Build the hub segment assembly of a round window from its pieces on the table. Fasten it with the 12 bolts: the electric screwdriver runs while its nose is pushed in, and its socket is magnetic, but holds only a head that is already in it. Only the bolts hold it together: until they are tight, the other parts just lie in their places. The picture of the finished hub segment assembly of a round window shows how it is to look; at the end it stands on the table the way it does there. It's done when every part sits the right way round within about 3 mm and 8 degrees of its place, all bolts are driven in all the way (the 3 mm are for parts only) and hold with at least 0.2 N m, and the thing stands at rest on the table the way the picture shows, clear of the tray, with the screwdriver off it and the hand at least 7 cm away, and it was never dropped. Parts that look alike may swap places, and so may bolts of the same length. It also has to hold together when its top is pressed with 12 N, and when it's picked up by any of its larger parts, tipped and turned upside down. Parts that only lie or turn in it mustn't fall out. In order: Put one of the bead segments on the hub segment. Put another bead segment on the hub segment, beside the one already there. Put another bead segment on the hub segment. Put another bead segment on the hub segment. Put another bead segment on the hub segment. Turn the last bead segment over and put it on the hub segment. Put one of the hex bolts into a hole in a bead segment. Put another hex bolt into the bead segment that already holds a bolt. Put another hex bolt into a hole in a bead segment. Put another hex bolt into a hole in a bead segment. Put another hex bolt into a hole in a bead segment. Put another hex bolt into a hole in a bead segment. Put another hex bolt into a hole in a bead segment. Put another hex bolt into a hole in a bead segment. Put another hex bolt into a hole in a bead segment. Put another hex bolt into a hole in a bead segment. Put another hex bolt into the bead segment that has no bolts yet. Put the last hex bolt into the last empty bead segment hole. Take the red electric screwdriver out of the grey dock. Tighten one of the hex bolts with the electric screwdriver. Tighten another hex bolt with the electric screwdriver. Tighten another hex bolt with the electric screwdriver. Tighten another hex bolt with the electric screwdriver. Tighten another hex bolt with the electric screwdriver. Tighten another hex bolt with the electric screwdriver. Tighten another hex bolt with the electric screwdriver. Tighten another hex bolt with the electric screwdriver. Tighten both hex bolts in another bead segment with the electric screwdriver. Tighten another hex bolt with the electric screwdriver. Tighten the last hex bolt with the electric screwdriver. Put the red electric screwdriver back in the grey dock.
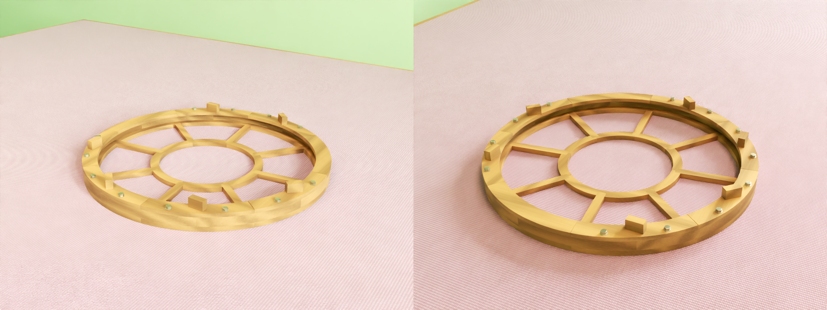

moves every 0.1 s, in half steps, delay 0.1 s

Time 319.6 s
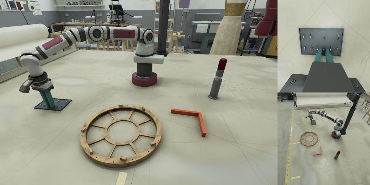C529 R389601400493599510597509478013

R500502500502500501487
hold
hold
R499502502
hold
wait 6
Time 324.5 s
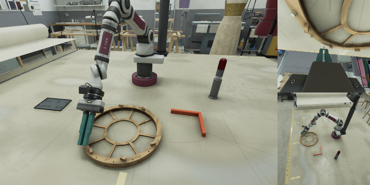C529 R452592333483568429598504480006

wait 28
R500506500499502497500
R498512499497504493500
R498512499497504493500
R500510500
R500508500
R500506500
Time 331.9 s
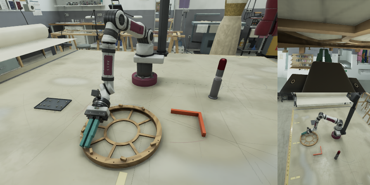C529 R452596333480533408598500478006

hold
hold
hold
hold
R500500500500500500515
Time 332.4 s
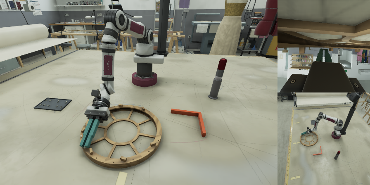C529 R452596333480533408598500478006

R500500500500500500508
hold
hold
hold
hold
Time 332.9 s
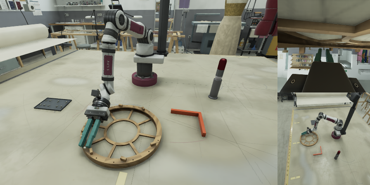C529 R452596333480533408598500478014

hold
hold
hold
hold
hold
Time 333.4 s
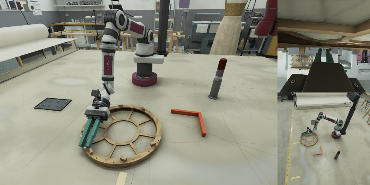C529 R452596333480533408598500478014

hold
hold
hold
hold
hold
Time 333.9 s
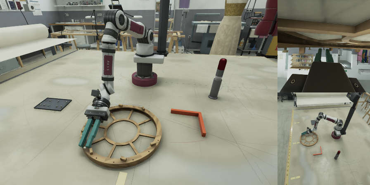C529 R452596333480533408598500478014

hold
hold
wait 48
R500494500
R499486502
R492478505505498508500
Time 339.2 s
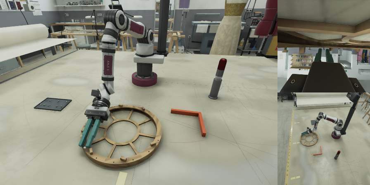C529 R452596333480533408598500478014

R484470511509496517500
R473472519516492528500
R460478528525488540500
R449484535531484549500
R441488540535482554500
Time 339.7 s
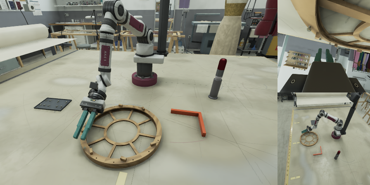C529 R447589337478539411597520485014

R438492545537478555500
R438494549540474554500
R441494551541470552500
R444492551542468551500
R449492551541466548500
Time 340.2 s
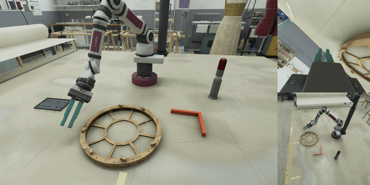C529 R431586349473555421576563518014

R449494554543466544500
R450496552541464541500
R452496548540462538500
R459498545537464531500
R465500542533468527500
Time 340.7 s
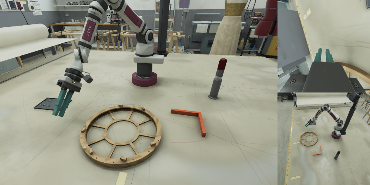C529 R418584362473571435536570561014

R471502541529470522500
R473504537526472518500
R473502537526470518500
R472504539527468516500
R471504545529462517500
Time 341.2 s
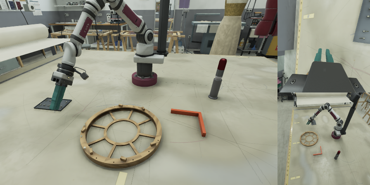C529 R410583371474581447503556583014

R470508554532456517500
R469508560535450516500
R468510565537446515500
R467512567537442513500
R467512567536438510500
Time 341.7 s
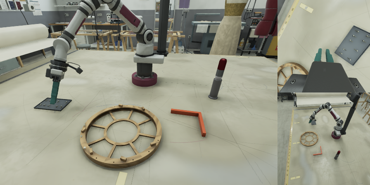C529 R402585386481591463456526586014

R469514568534436506500
R471516571532434505500
R475516573530434501500
R478516573524436498500
R481520563521442496500
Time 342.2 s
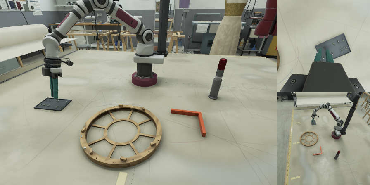C529 R395588401492598480418505556014

R486520550516454496500
R491518534511470497500
R496514519505482499500
R498508508
hold
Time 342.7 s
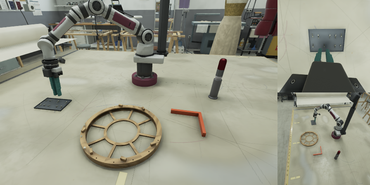C529 R392593413500600491403502524014

hold
R500500500500500500500
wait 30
R500502500
R498506499
R499514497500498500500
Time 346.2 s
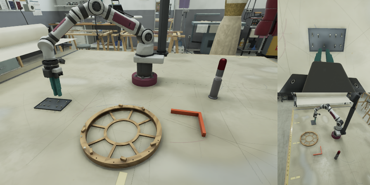C529 R392593413500600491403502523014

R499522495500496500500
R499526495500496500500
R499528497500496500500
R499524497500496500500
R499520497
